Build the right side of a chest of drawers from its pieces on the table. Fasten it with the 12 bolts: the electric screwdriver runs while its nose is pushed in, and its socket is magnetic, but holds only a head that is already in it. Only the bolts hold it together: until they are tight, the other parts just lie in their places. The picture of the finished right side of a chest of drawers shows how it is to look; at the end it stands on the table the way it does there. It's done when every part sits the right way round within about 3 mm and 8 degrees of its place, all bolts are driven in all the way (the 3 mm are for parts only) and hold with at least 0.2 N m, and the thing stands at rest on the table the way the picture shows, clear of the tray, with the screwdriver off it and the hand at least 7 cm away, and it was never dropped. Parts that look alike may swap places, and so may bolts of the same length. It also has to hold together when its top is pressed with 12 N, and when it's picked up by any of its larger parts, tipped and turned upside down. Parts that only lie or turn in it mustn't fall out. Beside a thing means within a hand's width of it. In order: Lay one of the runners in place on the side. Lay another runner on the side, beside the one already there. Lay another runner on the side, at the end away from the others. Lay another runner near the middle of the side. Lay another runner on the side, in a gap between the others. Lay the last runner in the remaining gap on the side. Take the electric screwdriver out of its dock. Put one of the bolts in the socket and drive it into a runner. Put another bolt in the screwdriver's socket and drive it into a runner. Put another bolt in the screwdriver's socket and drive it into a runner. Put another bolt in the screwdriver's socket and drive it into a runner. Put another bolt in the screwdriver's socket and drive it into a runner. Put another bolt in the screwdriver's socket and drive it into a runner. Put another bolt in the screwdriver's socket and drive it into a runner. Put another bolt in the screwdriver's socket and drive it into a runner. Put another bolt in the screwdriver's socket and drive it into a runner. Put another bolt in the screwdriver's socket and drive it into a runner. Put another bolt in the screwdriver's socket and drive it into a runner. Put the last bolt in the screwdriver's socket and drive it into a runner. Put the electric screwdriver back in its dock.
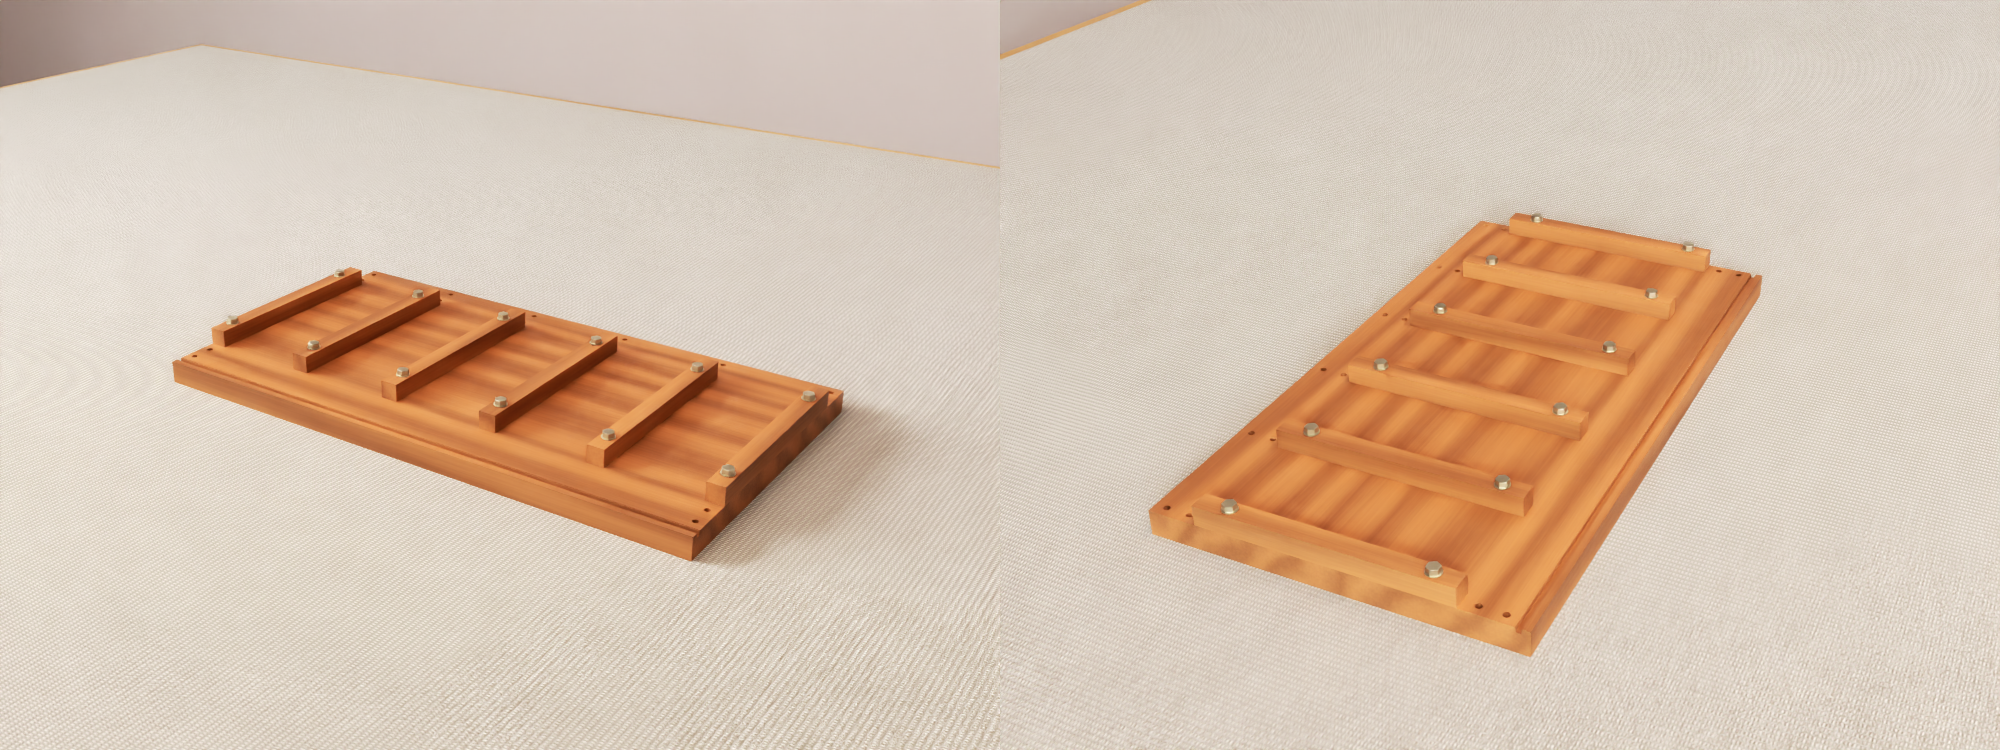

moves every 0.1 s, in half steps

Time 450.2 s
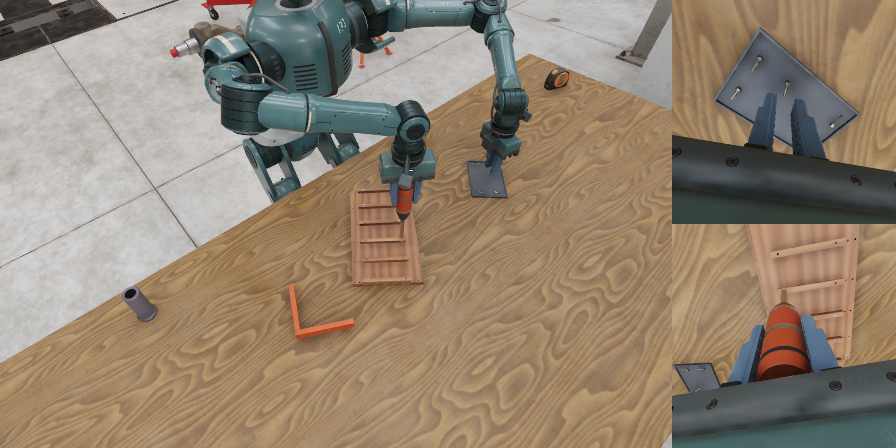C550 R524673409498600499400498494036e452598400 L594707467501600502536502407017e592626538

R500498500
hold
hold
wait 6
R501498502
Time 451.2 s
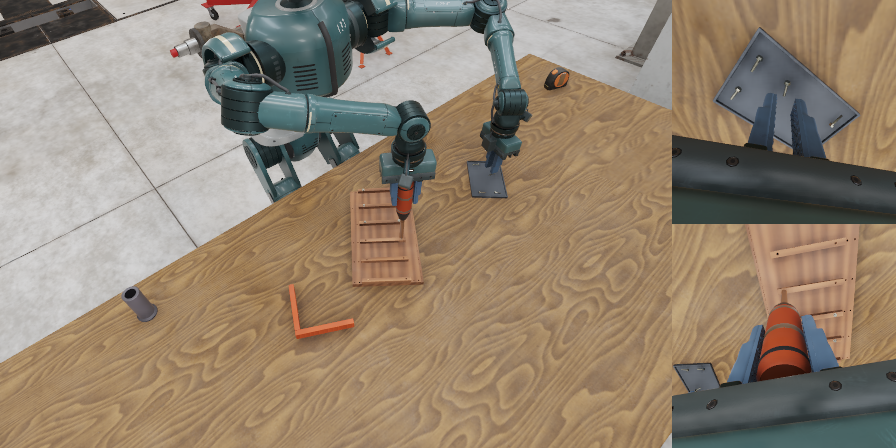C550 R524673409498600500400498494036e452598400 L594707467501600502536502407017e592626538

hold
R501496502
hold
hold
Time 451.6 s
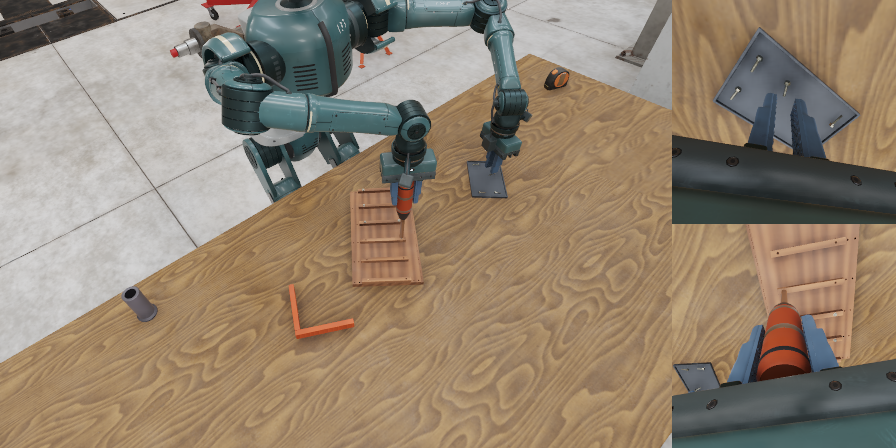C550 R524673409498600499400498494036e452598401 L594707467501600502536502407017e592626538

R501498502
R503500501
hold
R500500500
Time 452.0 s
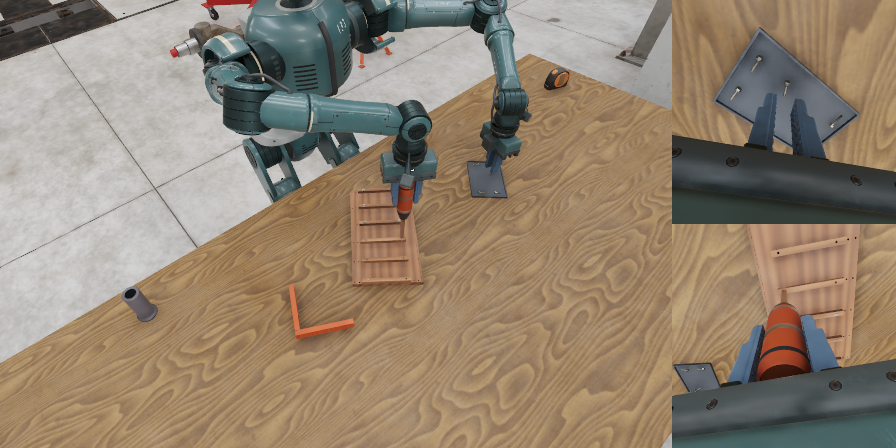C550 R525673409497600499400497494036e453598401 L594707467501600502536502407017e592626538

R500500500
R500500500
R500500500
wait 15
R500502500
hold
R500506500
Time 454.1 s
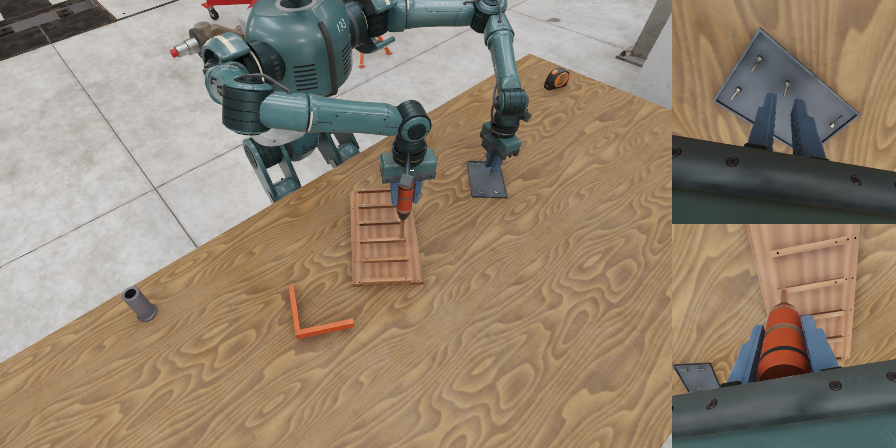C550 R524673409497600499400497494036e452598401 L594707467501600502536502407017e592626538

R500508500
R502510499
R502510499
hold
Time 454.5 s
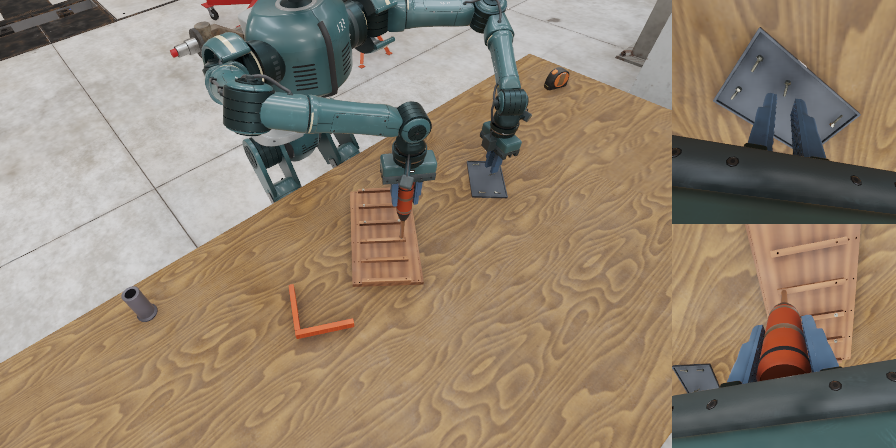C550 R525674409497600499400497494036e453599401 L594707467501600502536502407017e592626538

R500510500
hold
hold
R502508499
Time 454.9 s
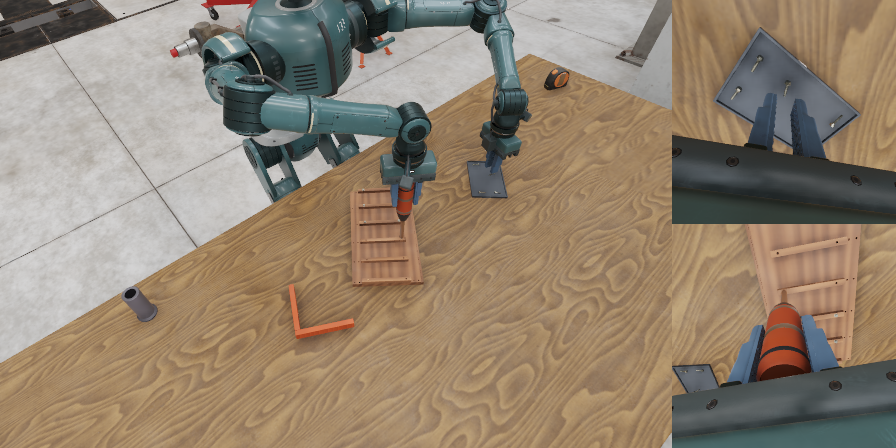C550 R525674409497600499400497494036e453599401 L594707467501600502536502407017e592626538

hold
hold
R500508500
hold
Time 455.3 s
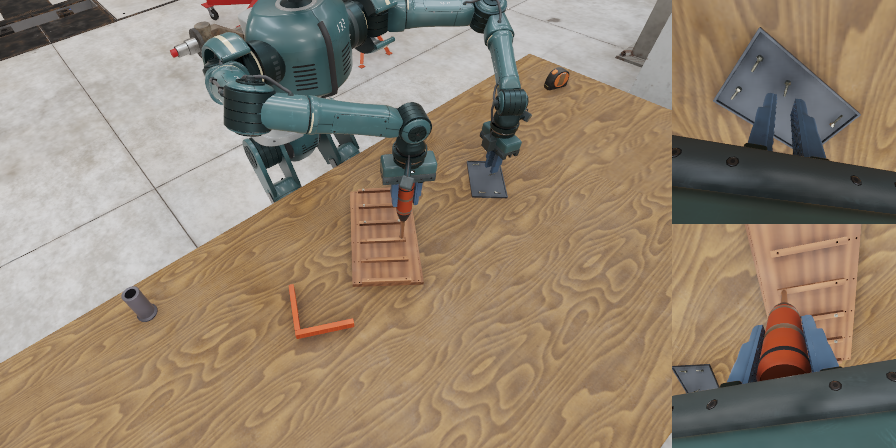C550 R525674409497600499400497494036e453599401 L594707467501600502536502407017e592626538

R499508498
hold
hold
hold
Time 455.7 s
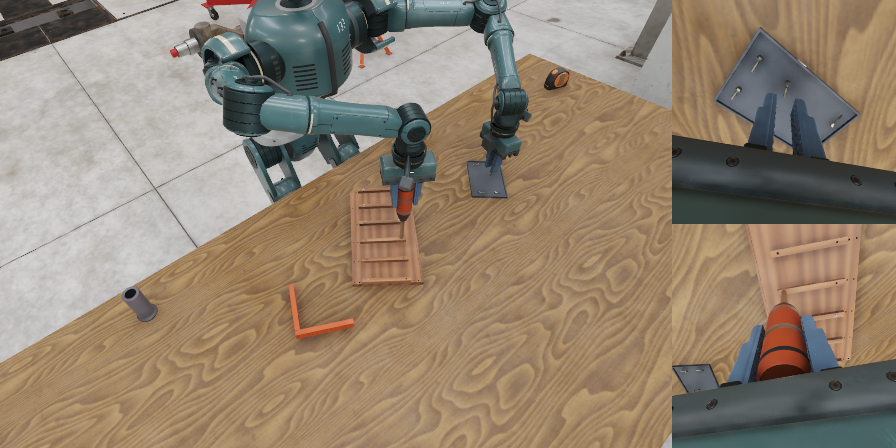C550 R524674409497600500400497494036e453599400 L594707467501600502536502407017e592626538

R499508498
R499510498
hold
hold
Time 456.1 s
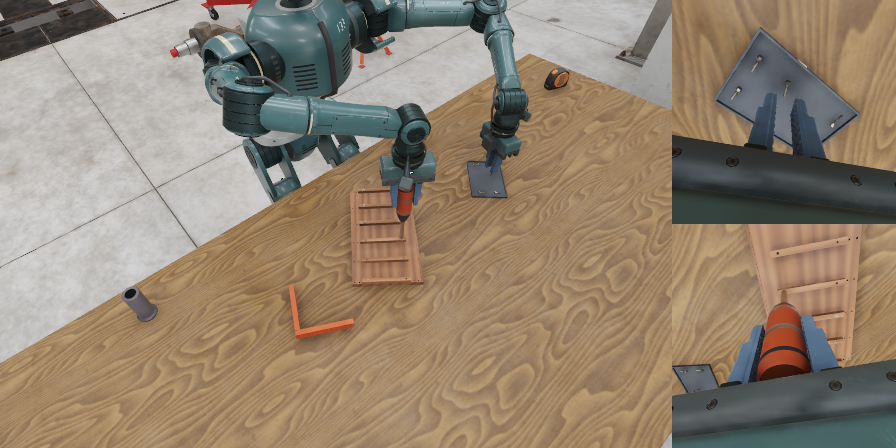C550 R524674409498600500400498494036e452599400 L594707467501600502536502407017e592626538

hold
R500510500
hold
hold
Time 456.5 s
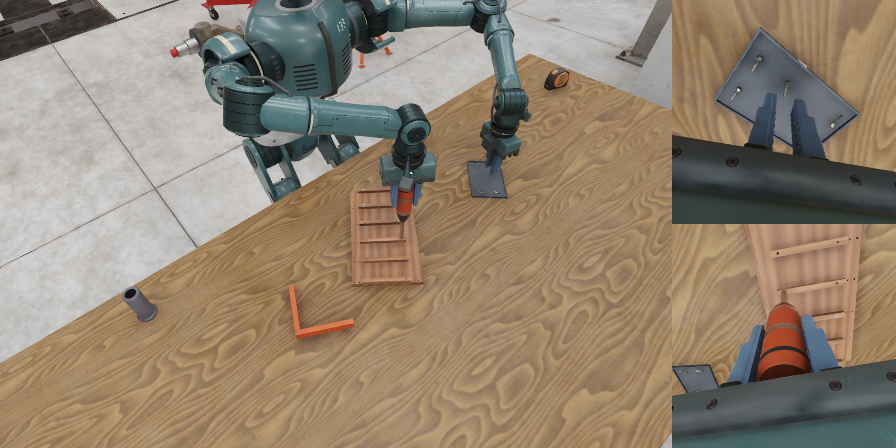C550 R524675409498600500400498494036e453599400 L594707467501600502536502407017e592626538

hold
hold
R500508500 L500502500500500500493
L500506500
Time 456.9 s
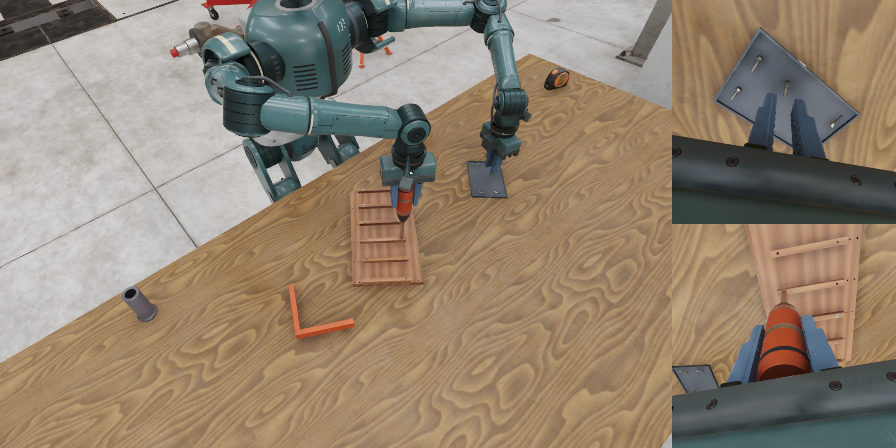C550 R524675409498600499400498494036e453599400 L594707467501600502536502407016e592626538

L501512502
R500510500 L502518499
L502520499
R500510500 L499520498
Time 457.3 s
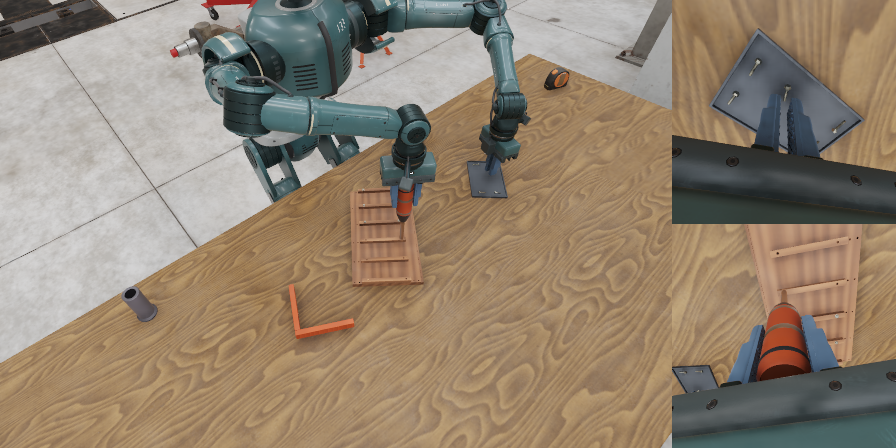C550 R524675409497600499400497494036e453599400 L594710467501600502536502407009e592628538

R498510501 L499518498
R500510500 L501514497
L502510499
L501506502
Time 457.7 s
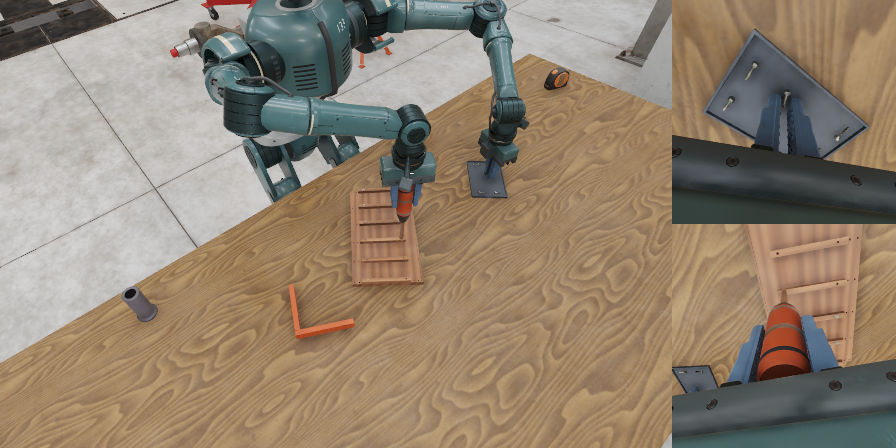C550 R524675409497600499400497494036e453599400 L594713467501600502536502407009e592629537

R500510500 L501504502
hold
L501504502500500500491
hold
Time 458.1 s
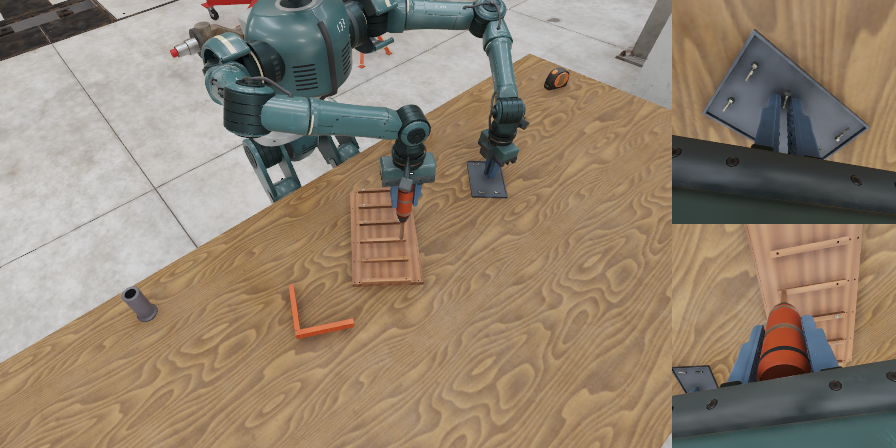C550 R524675409498600499400498494036e453600400 L594713467501600502536501407005e592629537

hold
hold
hold
hold
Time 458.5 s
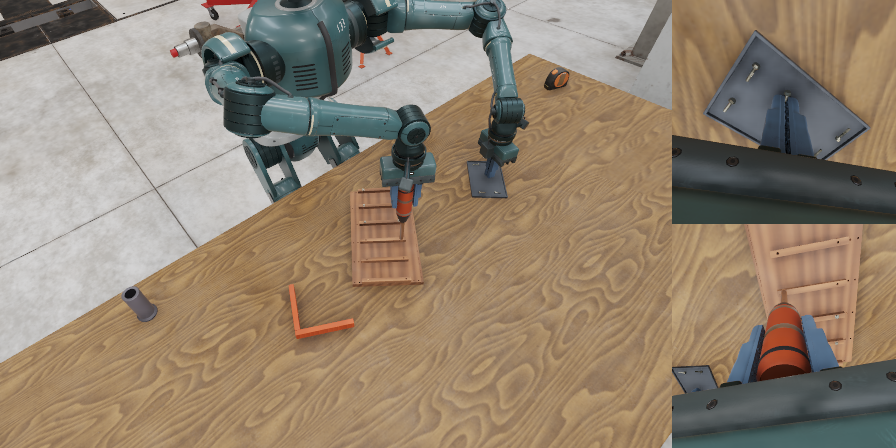C550 R524675409498600499400498494036e453600400 L594713467501600502536501407002e592629537

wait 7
R500508500 L502500499
R500506500 L502494499
R499502498502500499500 L500482500501502502500
R495500496504500495500 L496466498499506503500
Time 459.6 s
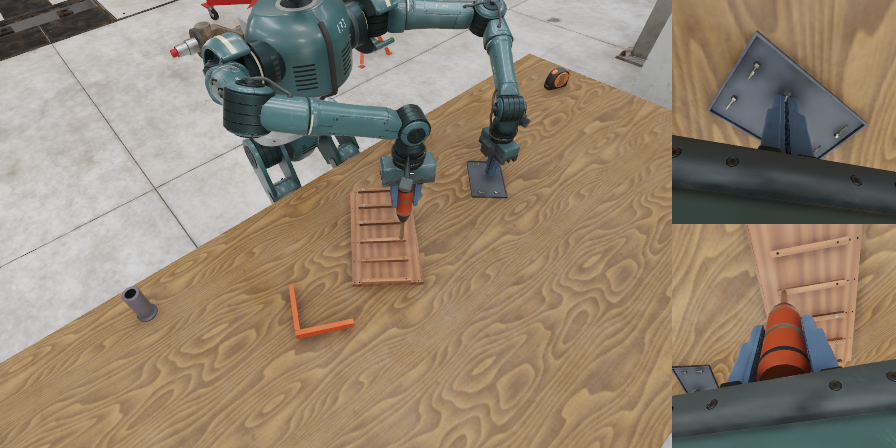C550 R524675409498600500400498494036e453599400 L594710467501600502535502406002e592628538

R490500492506500491500 L492458495497512502500
R486500488511500487500 L489460493496522505500
R480502482513500483500 L483472492492534507500
R474502481515500479500 L477482486487544510500
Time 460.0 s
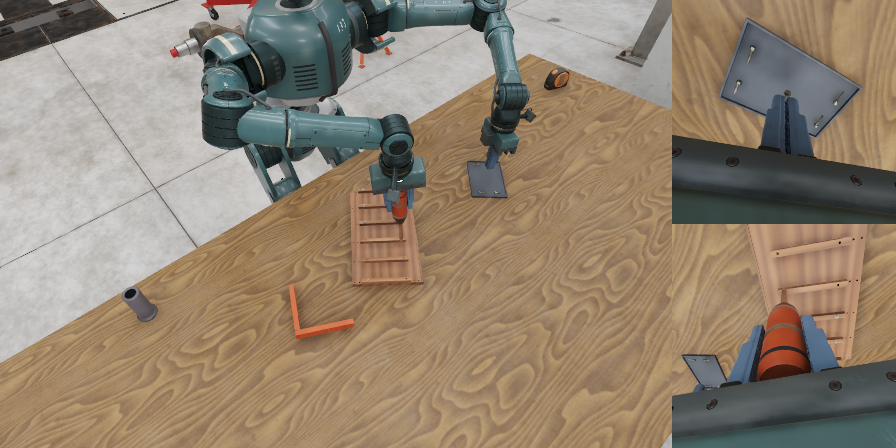C550 R521675406509599509401510494036e443602396 L591703465497600497516498401002e592626540

R474504481516500476500 L473490483486550511500
R472506482517500478500 L472494484485552509500
R475506482517500478500 L471494483482554509500
R479502485515500482500 L469494484480552510500
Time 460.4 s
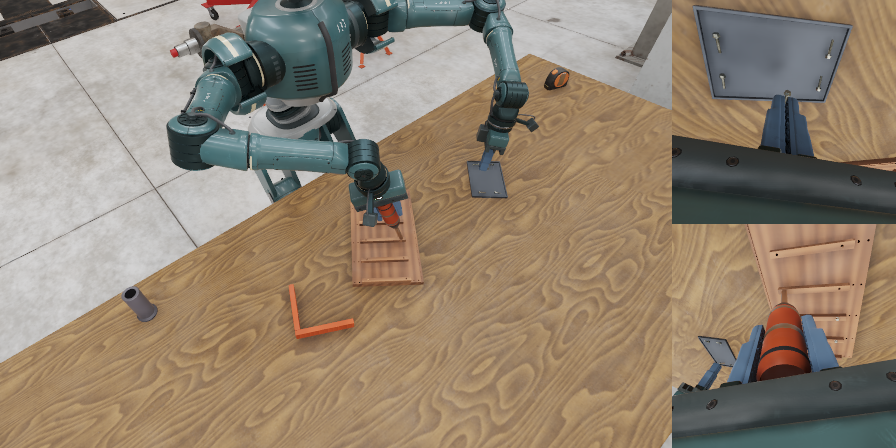C550 R515676402526594521404528497036e427609392 L585701462486598488477485404002e592627542

R483492487512500488500 L470494485479552508500e500500504
R488478491508500493500e475498501 L471494487477552505500
R495464499504500495500 L470492485476552503500
R506450510 L468492486474550504500
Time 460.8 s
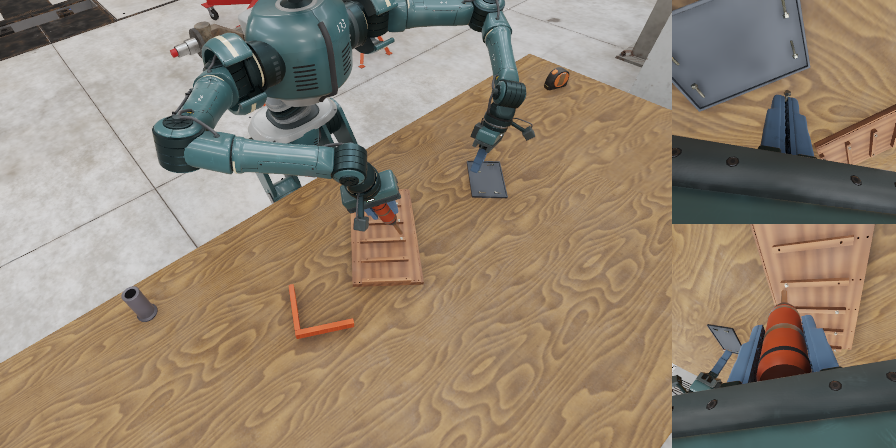C550 R513671401531591526405533498036e421610392 L578699459476595479443469424002e592627543

R517442525 L469494488474550504500
R529436543502500499500 L470494485472550501500
R538436559502500496500 L470494485469550500500
R545444566502500496500e538466509 L468492486469548500500
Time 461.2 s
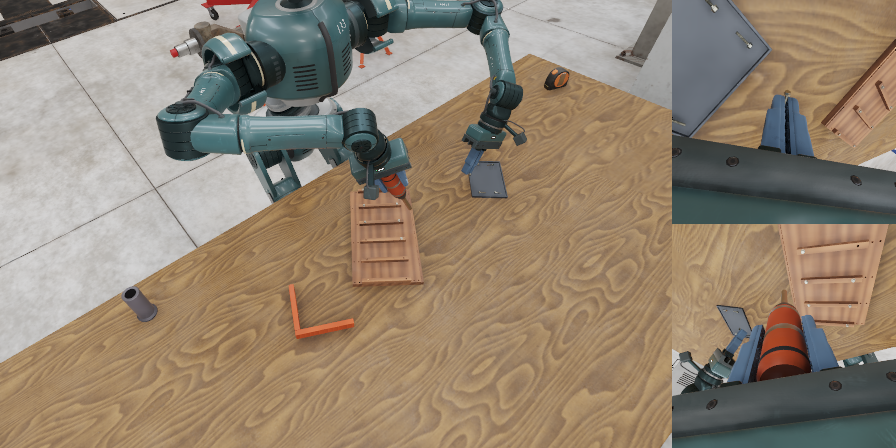C550 R520658411532591527406534498036e425604393 L571698456466589470421456458002e591630544

R551446572502500496500 L469492488468548498500
R551450572502500496500 L471494487466546497500
R546458568502500496500 L473494486465546496500
R540476558503500498500 L473494486465544496500
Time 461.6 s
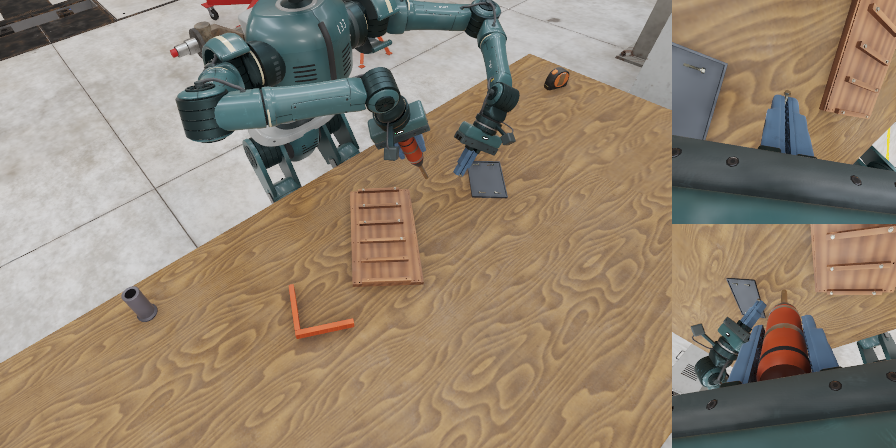C550 R531649426534590528407536499036e435597396 L565696453456582462412453499002e591633546

R531494544e534486510 L471492487464544494500
R521510527 L471492487463542492500
R512518516501500497500 L471492487460542492500
R507518508 L471492487460540492500
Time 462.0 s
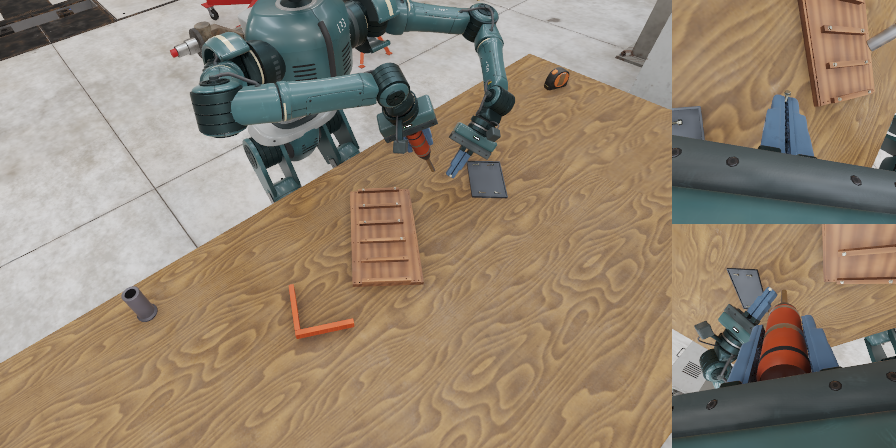C550 R535651432535589529407537499036e441596398 L559695450447572455416463540002e590637547

R505508504 L471490487460538492500
L468490486457536491500
L468490486457534491500
L475490490462530491500
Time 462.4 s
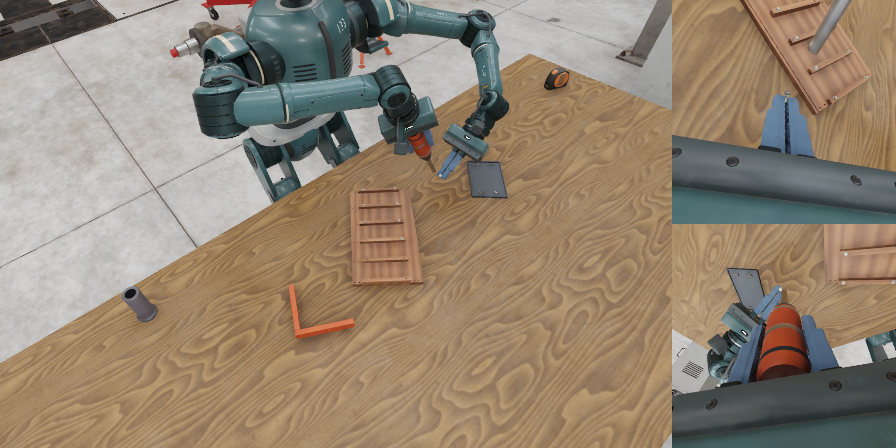C550 R535652432535589529407537499036e442597398 L552693447439561449428486568002e589641547

L479490492469524491500
R500498500 L485494495480516494500
L492498498488510496500
hold
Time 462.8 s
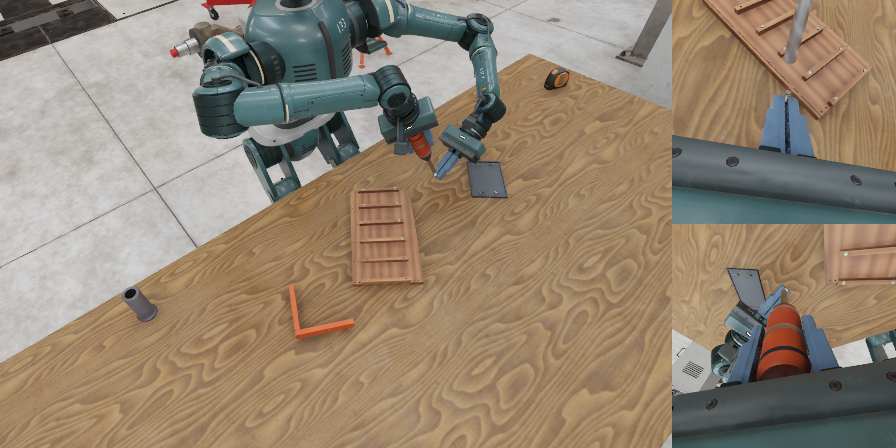C550 R535652432535589529407537499036e442597398 L549692446436557448436499577002e589644548

hold
hold
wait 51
L499496498
L498492497
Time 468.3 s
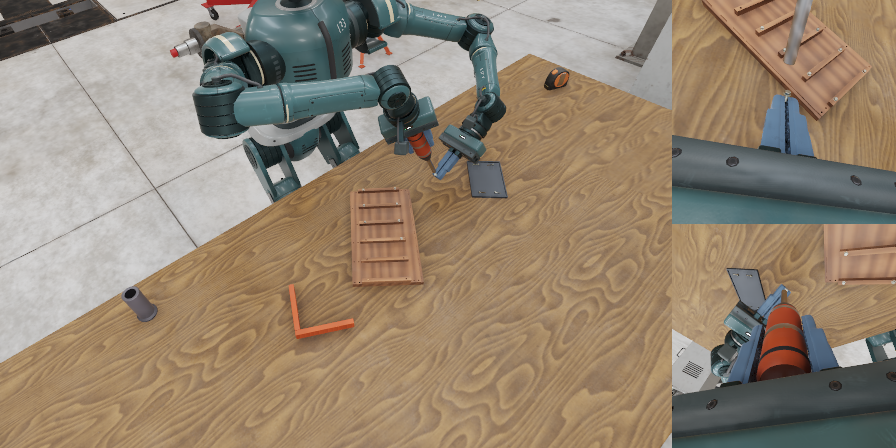C550 R535652432535589529407537499036e442597398 L549691445437557448436499577002e589644548

L496486493
L494482490
L493482488
L494484490
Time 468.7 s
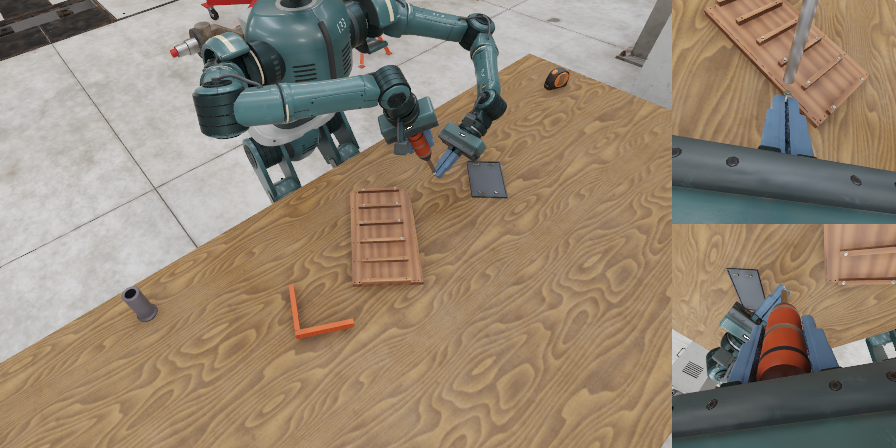C550 R535652432535589529407537499036e442597398 L548687443436557448436499577002e589643546

L496486493
L498488497
L499490498
L499494498
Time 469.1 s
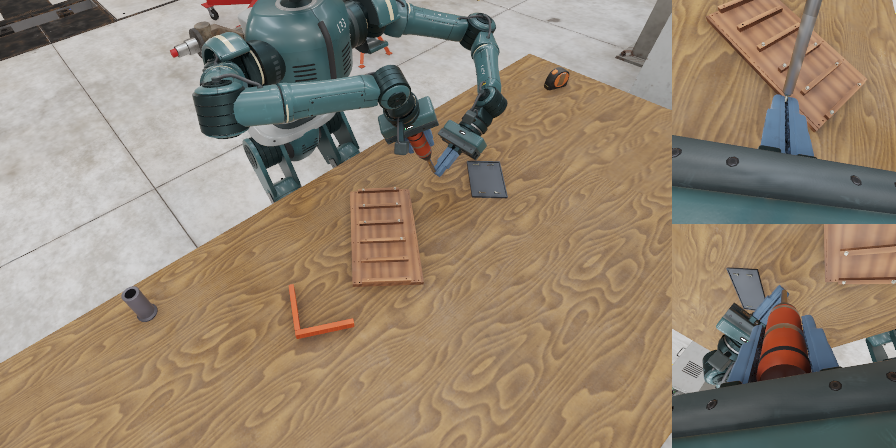C550 R535652432535589529407537499036e442597398 L548685442437557448436499577002e589642545

L499496498
R500500500 L499496498
hold
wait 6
R500502500499498498500
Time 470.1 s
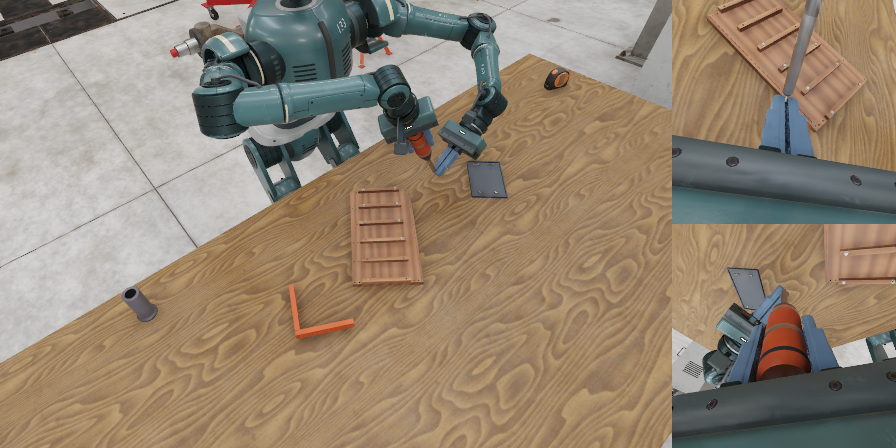C550 R535652432535589529407537499036e442597398 L548685442437557448436499577002e589642545

R500500500496492498500
R500500500491480494500
R501500502484464489500
R498502501479450485500
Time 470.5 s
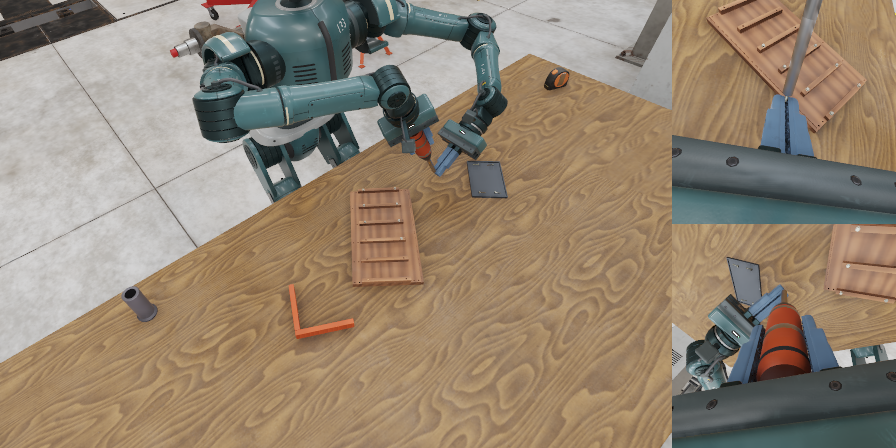C550 R535652432535589529412542478036e442598397 L548685442437557448436499577002e589642545

R498500501474438481500 L498500501
R498500501470430478500e502514496
R500500500469428477500
R501500502470430478500
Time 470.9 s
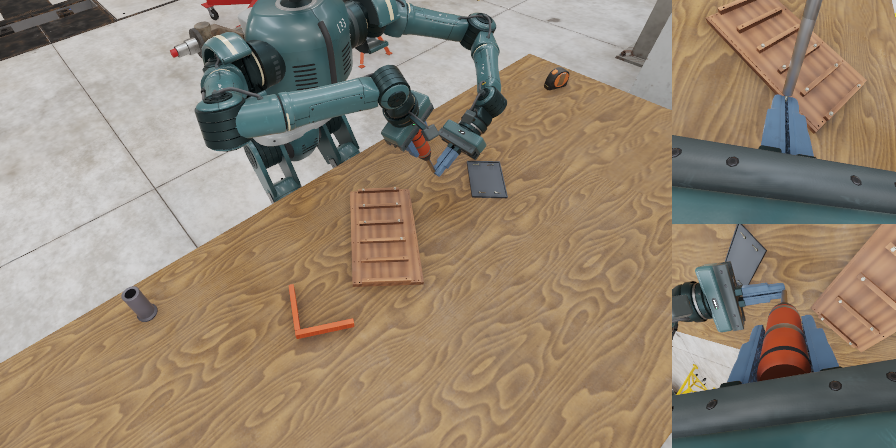C550 R535652432536589528444544430036e442602396 L547685442437557448436499577001e589642545

R500500500474438481500
R498498501478450483500
R498498501486464488500
R500498500491478494500
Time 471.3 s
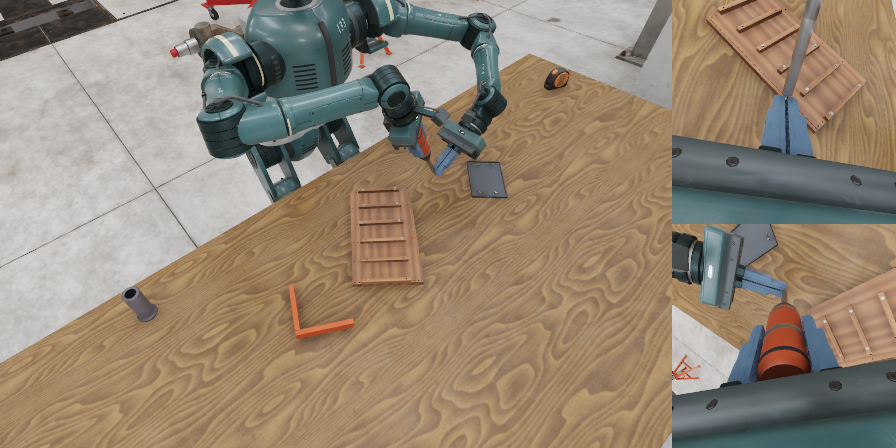C550 R535652432537589527476537410036e442605395 L547685442437557448436499577001e589642545

R500500500496490498500
hold
hold
hold
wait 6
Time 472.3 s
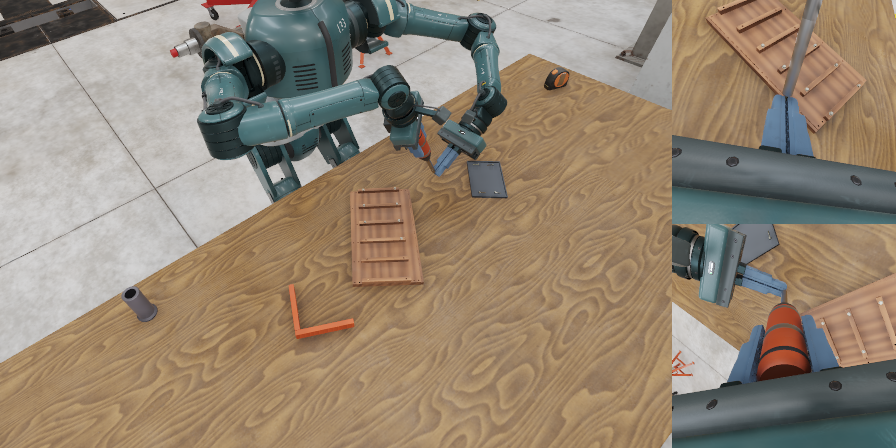C550 R535652432537589527478537409036e442606395 L547685442437557448436499577001e589642545

L500500500500500500516
hold
hold
hold
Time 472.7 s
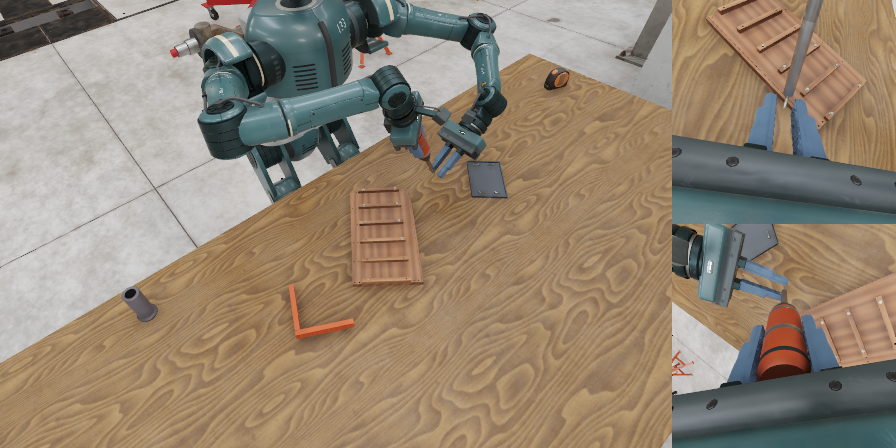C550 R535652432536589527478536409036e442606395 L547685442437557448436499577017e589642545

L504500502
L509496506
L516494511
L525490518501502497500
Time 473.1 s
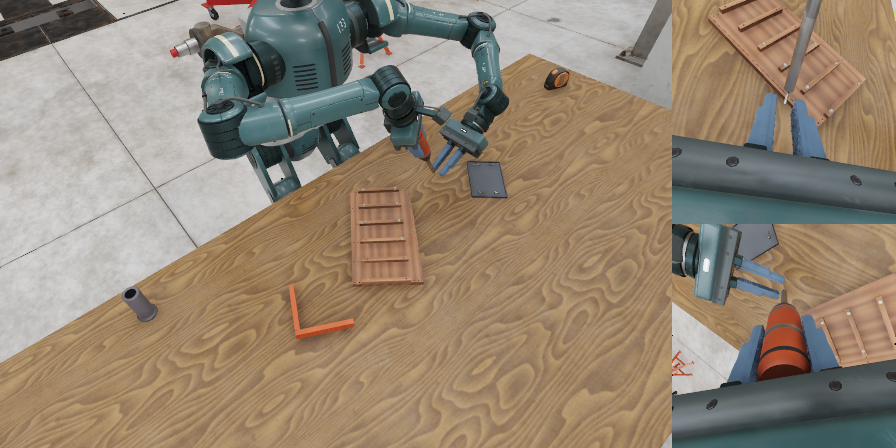C550 R535652432537589527478536409036e442606395 L549684443436557448436499577017e589642546

L534492521501504490500
L543498521502508480500
R496498498501502502500e499490503 L547510516505514469500
R492500495500508504500 L549522508508520460500e506478475
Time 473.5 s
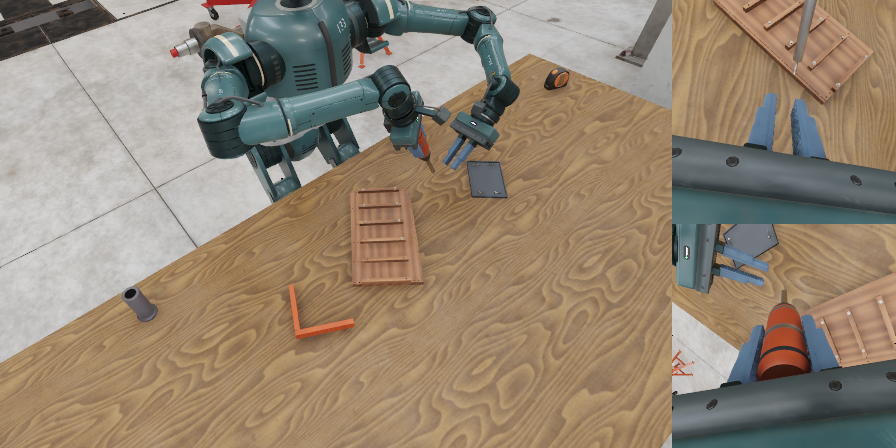C550 R535652432536589527478536410036e442605395 L558684448442567453441506581017e590639548

R484502489502516511500 L550530502510526454500
R471506480503526517500 L552534501512528451500
R462510472504536521500 L552532501513530452500
R455510469504544526500 L552526501516532453500
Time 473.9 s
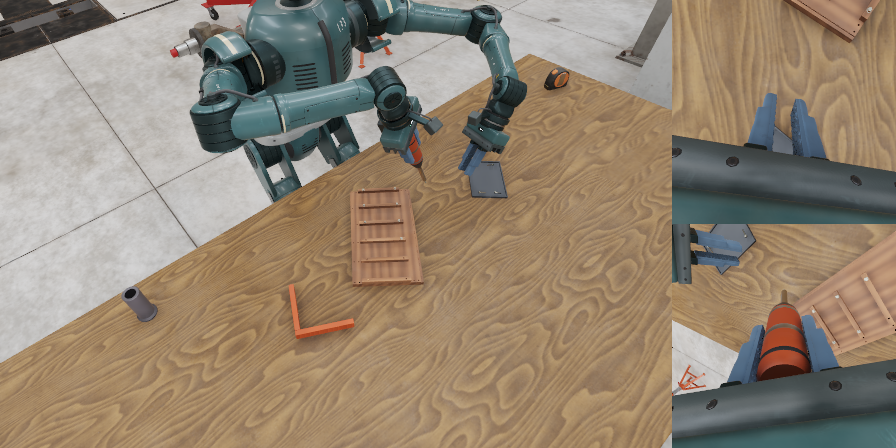C550 R529654428530593522457534416036e439602395 L570691448461587470464516592017e591635539

R450510465502548527500 L553526503517532455500
R449512463501550528500 L555526502520532455500
R448510461498552527500 L550528502521530461500
R448508461497554525500 L545532501520528467500
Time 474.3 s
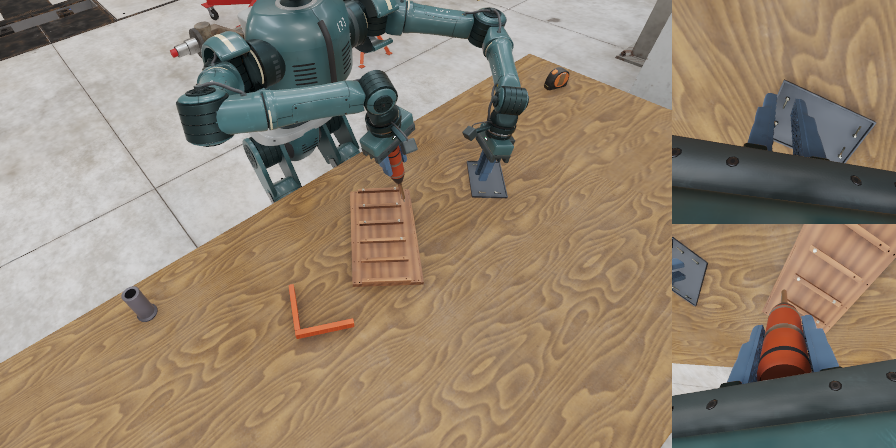C550 R520656421519597515427524436036e435598396 L581696449484598487488511599017e590633529

R450508465495552522500e479476508 L533536501514522477500
R451510466494552520500 L520538502510514485500e495502477
R455510469493550519500 L508534502505506492500
R459514471492546517500 L503522501
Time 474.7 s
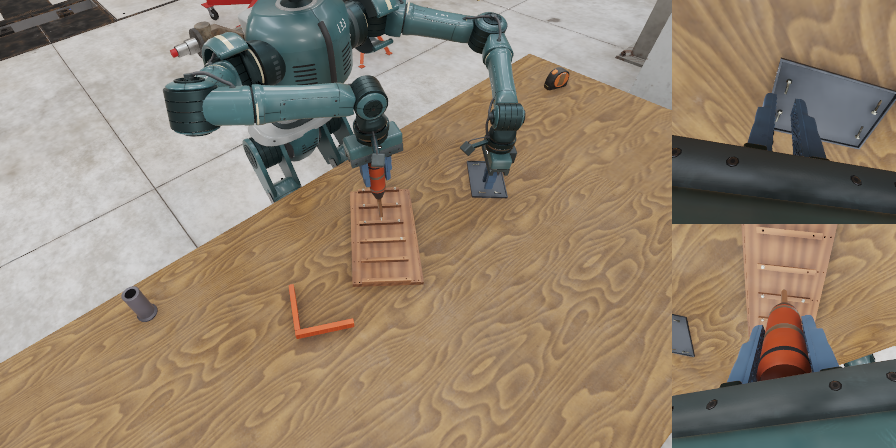C550 R508659412505600504404506474036e430594397 L588705449498600499504501600017e589633523

R467520476492536514500 L499514503
R476526484495524510500
R487526489498514504500 L500502500
R495520496
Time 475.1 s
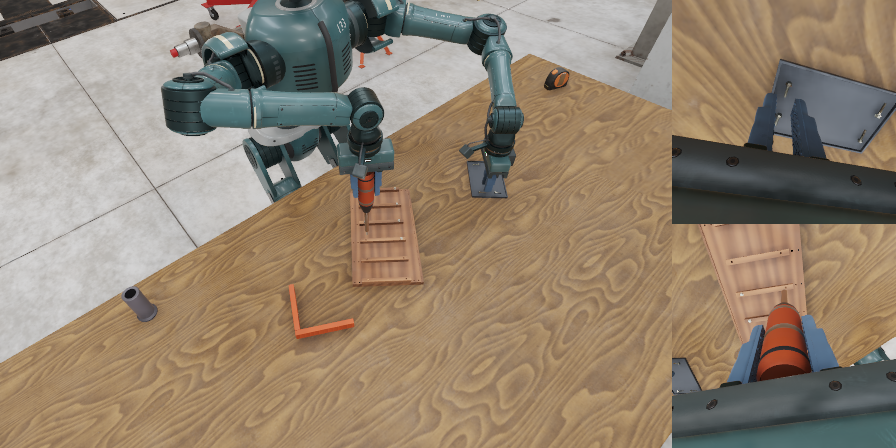C550 R502665408498600500400498494036e429594397 L588706450498600499504501600017e589634523

R499512498
R500504500
hold
hold
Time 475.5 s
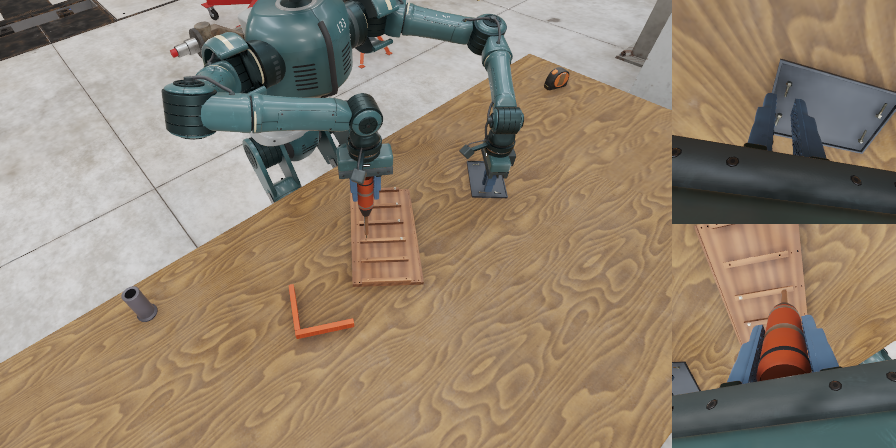C550 R502667408498600500400498494036e429595396 L588707449498600499504501600017e589634523

hold
hold
hold
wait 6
R498500501
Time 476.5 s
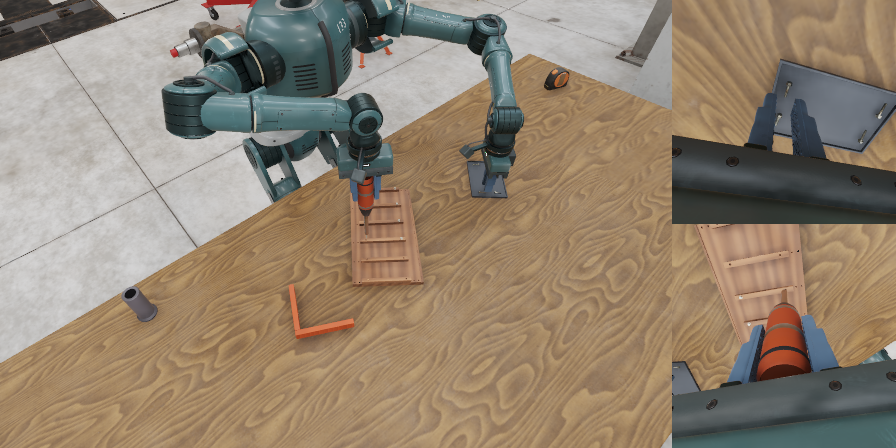C550 R502667408498600500400498494036e429595396 L588707449498600499504501600017e589634523

R497502502
R498504504
R499504503
R498506504
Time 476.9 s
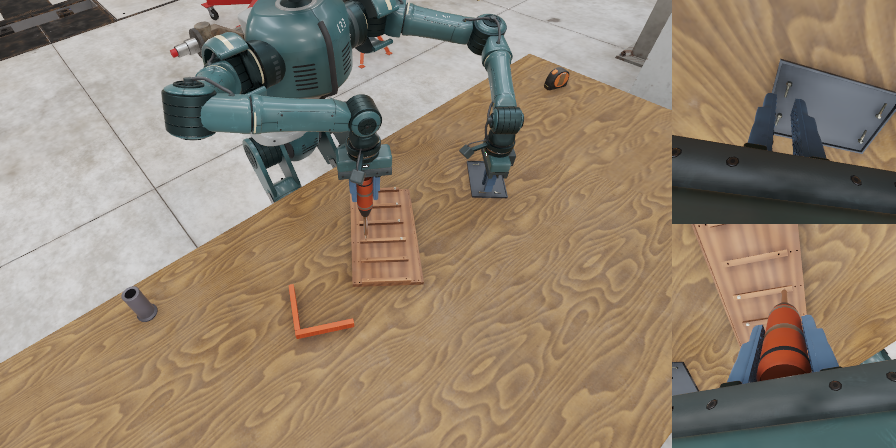C550 R502668408498600500400498494036e429596396 L588707449498600499503501600017e589634523

R498506504
R499502503
R499500503
hold
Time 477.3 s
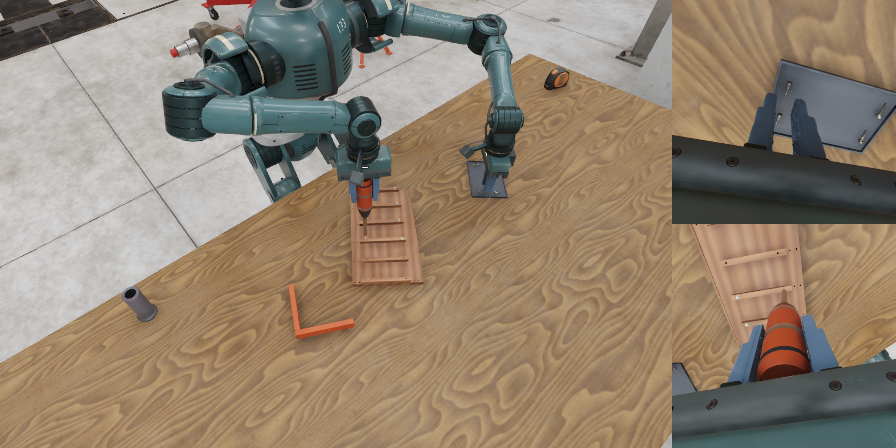C550 R501669409498600500400498494036e429596396 L588707449498600499503501600017e589634523

R500498500
hold
hold
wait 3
R500500500
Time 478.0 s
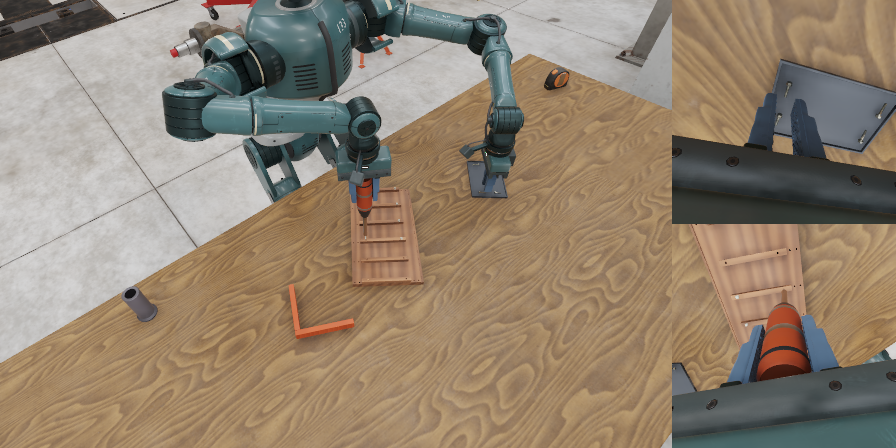C550 R502669409498600500400498494036e429596396 L588707449498600499503501600017e589634523

R501502502
hold
R498500501
R497500499
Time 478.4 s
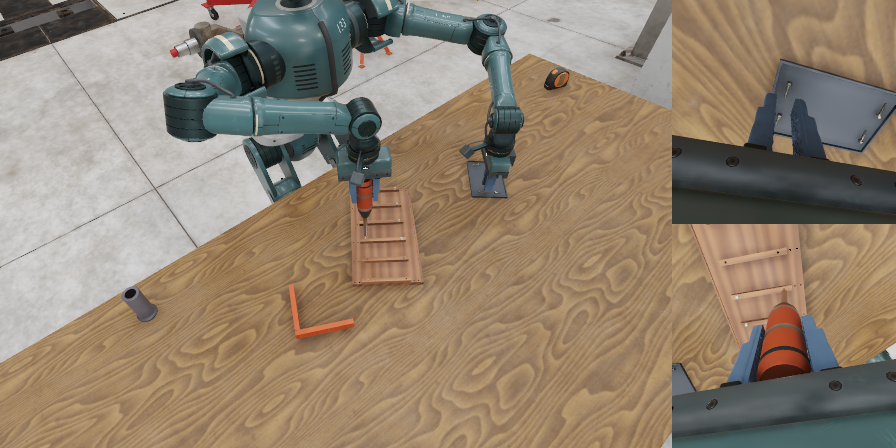C550 R502670409498600500400498494036e429596396 L588707449498600499503501600017e589634523

R500502500
hold
R501500502
R500500500
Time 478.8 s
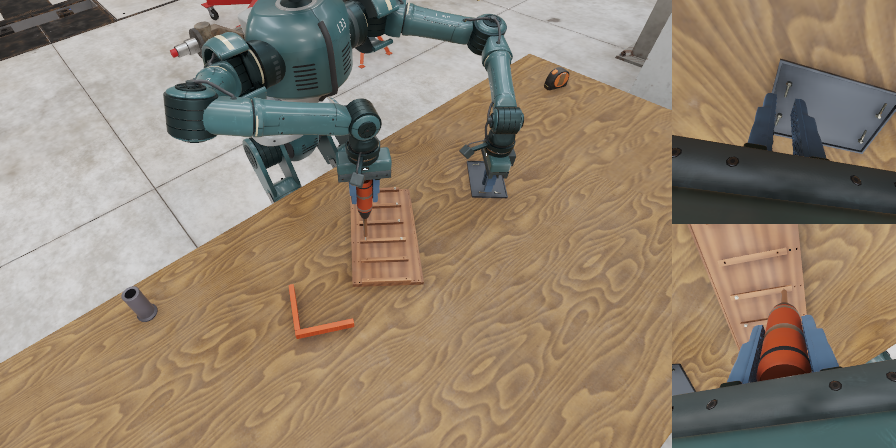C550 R502670409498600500400498494036e430597396 L588707449498600499503501600017e589634523

R500500500
R500500500
R500502500
R500502500
